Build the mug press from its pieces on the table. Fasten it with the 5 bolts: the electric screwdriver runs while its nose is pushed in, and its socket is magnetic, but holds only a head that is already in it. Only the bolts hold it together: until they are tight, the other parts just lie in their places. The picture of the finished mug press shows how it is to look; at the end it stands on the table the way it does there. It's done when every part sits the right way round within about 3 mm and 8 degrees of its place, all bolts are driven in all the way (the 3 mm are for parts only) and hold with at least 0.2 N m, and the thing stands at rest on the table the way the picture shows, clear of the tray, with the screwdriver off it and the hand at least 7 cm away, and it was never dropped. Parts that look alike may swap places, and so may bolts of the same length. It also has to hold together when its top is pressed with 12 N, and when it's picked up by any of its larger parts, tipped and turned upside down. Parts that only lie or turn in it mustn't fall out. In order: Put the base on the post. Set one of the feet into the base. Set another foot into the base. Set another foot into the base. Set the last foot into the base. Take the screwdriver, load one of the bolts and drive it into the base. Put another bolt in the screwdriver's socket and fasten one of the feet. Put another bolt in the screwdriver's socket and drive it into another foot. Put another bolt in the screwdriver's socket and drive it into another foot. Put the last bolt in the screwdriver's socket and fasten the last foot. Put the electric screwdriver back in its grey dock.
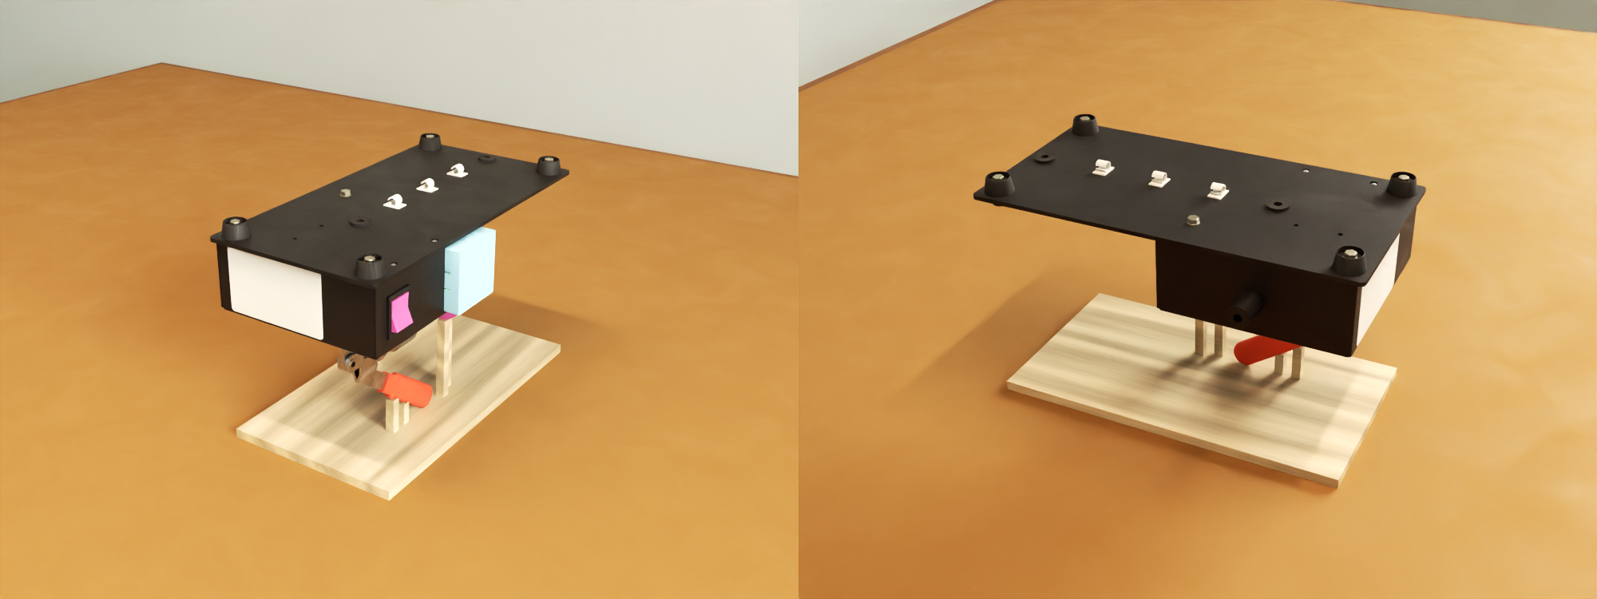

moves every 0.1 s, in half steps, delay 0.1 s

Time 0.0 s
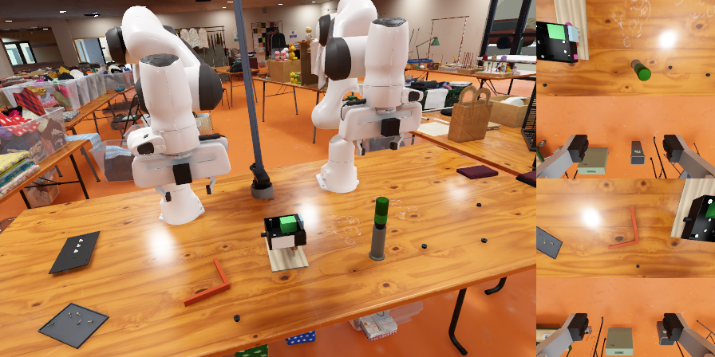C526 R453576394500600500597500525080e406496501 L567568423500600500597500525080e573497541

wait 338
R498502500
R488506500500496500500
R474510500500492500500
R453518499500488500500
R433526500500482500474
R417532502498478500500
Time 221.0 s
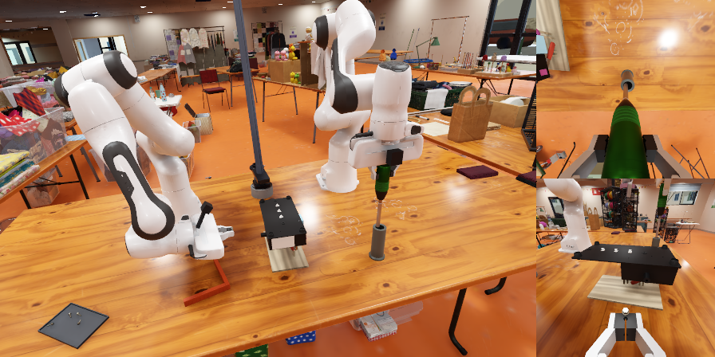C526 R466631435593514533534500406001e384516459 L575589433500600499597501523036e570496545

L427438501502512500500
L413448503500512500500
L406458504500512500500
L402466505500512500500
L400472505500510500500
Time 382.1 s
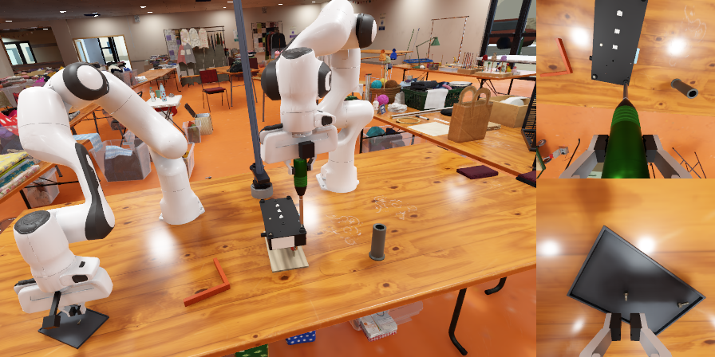C526 R366653384500600500403500477009e359522467 L519580425500600500594500533036e567499532

hold
hold
hold
hold
hold
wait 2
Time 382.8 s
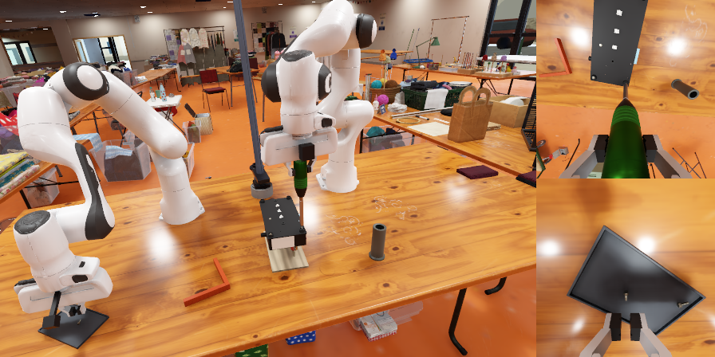C526 R366653384500600500403500477009e359522467 L519581425500600500594500533036e567499532

hold
L500500500
L500502498
L500504498
L500504500
L500506500
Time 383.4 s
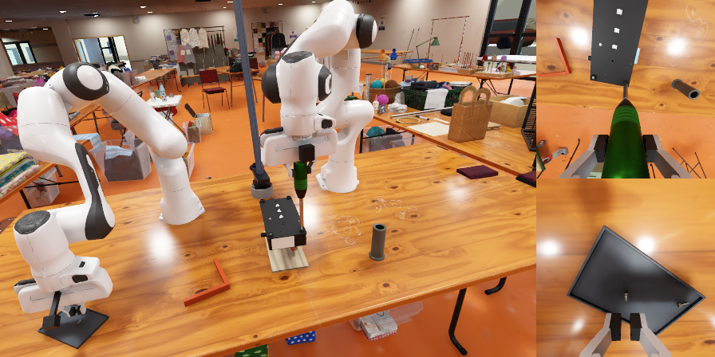C526 R366653384500600500403500477009e359522467 L519582425500600500594500533036e567500531

L502504498
L502504498
hold
L500504500
L500504500
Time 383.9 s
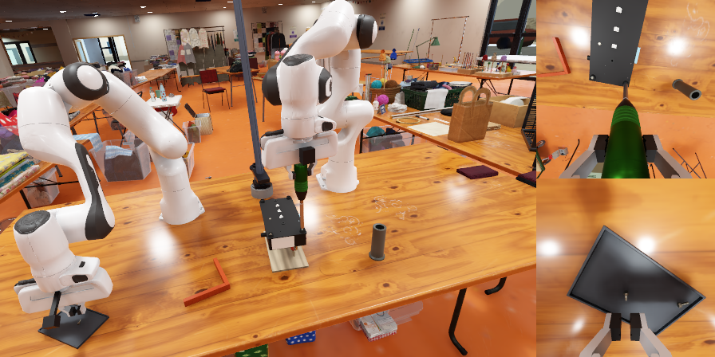C526 R366653384500600500403500477009e359522467 L519583425500600500594500533036e567500530

hold
L500500500
L500500500
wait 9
L498500502
L498500500
hold
L502500498
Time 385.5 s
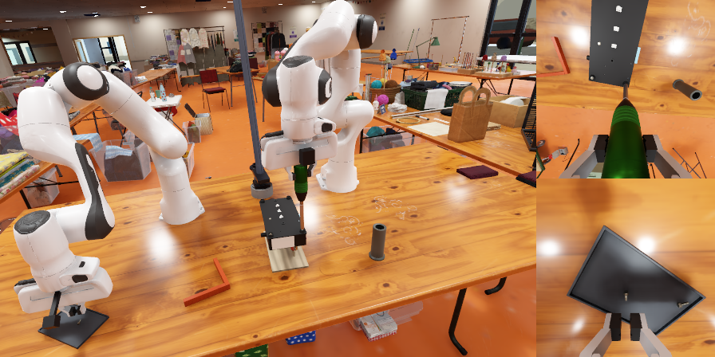C526 R366653384500600500403500477009e359522467 L519584425500600500594500533036e567500530

hold
L502500500
hold
hold
hold
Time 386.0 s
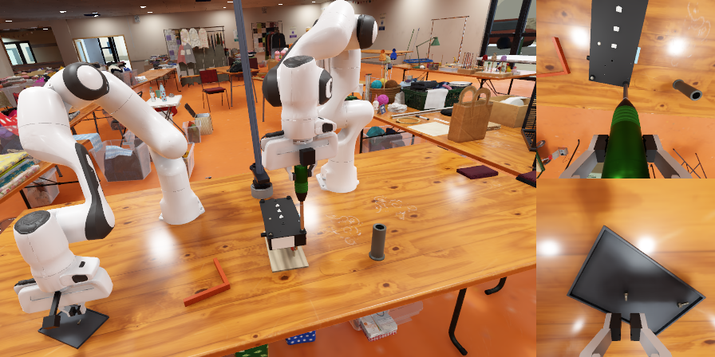C526 R366653384500600500403500477009e359522467 L519584425500600500594500533036e567500530

hold
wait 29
L500502500
L500506500
L500508500
L500508500
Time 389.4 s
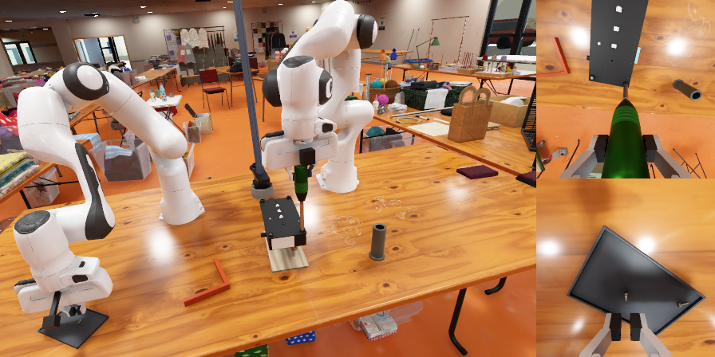C526 R366653384500600500403500477009e359522467 L519584425500600500594500533036e567500530

L500508500
L500510500
hold
hold
L500508502
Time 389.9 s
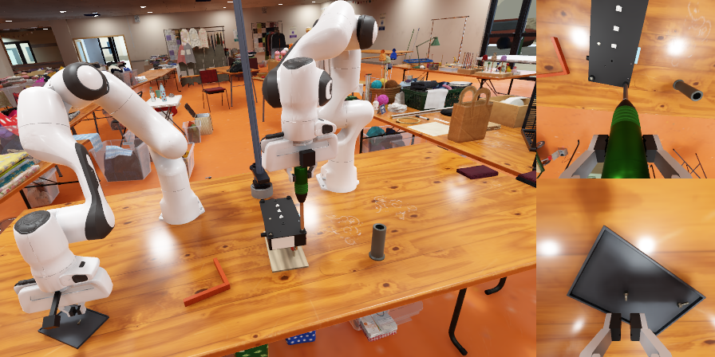C526 R366653384500600500403500477009e359522467 L519585425500600500594500533036e567500530

L500510502
hold
hold
L500508500
hold
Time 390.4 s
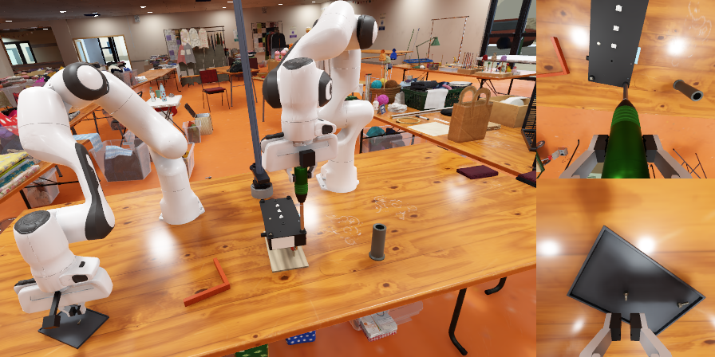C526 R366653384500600500403500477009e359522467 L519585425500600500594500533036e567500530

hold
hold
L500510500
R500506500
R498514500
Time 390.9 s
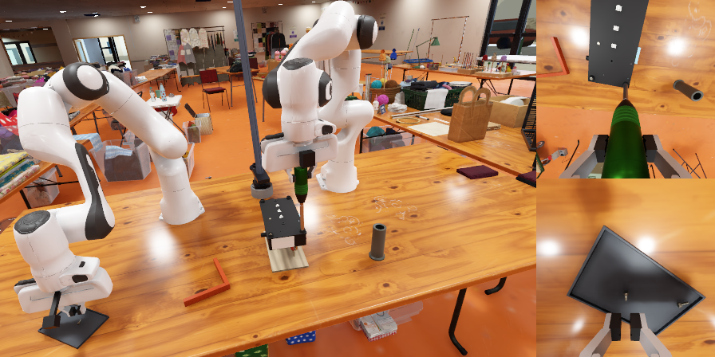C526 R366653384500600500403500477009e359522467 L519585425500600500594500533036e567500529

R498522500 L500510502
R498524500502500500500
R500520500
R502514500500500500503
R500508500500500500503 L500510500
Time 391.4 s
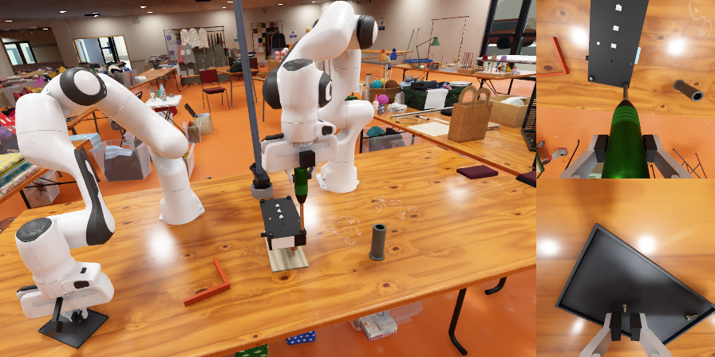C526 R365658384500600501403500477009e358525464 L519585425500600500594500533036e567500530

R498506500500500500495 L500512500
hold
hold
hold
hold
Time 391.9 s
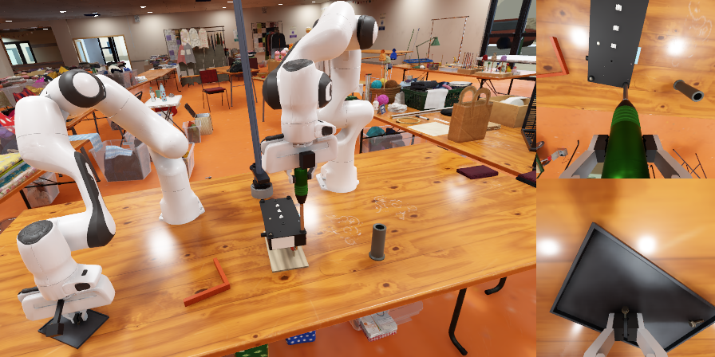C526 R365660384500600501403500477004e357526464 L519586425500600500594500533036e567500529

R502500498
hold
R502500498
R499500496 L500510502
L500512502
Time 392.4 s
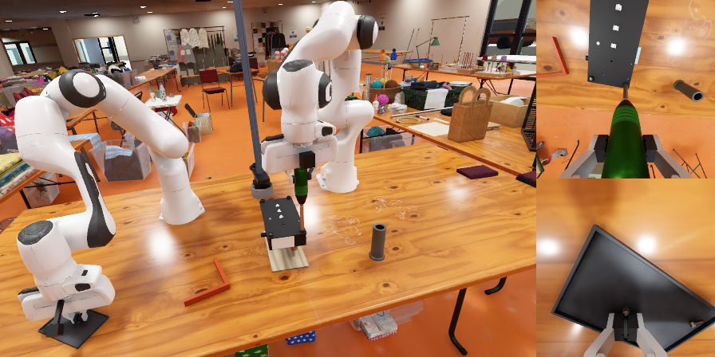C526 R366660384500600501403500477004e357526463 L519586425500600500594500533036e567500529

hold
hold
R500500500500500500495
hold
L500510500
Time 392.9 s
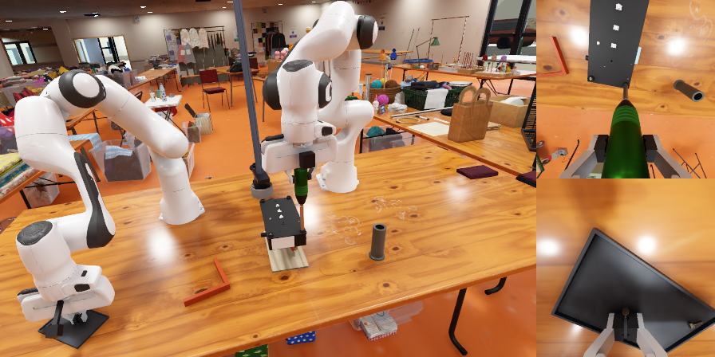C526 R366660383500600501403500477004e357526463 L519586425500600500594500533036e567500529

hold
hold
hold
hold
hold
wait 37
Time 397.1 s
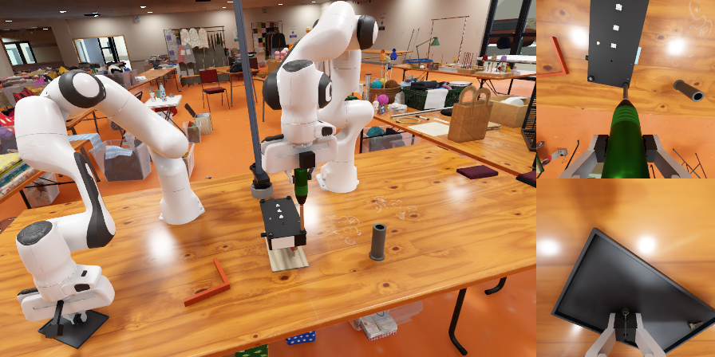C526 R366660383500600501403500477001e357526463 L519586425500600500594500533036e567500529

hold
hold
hold
hold
hold
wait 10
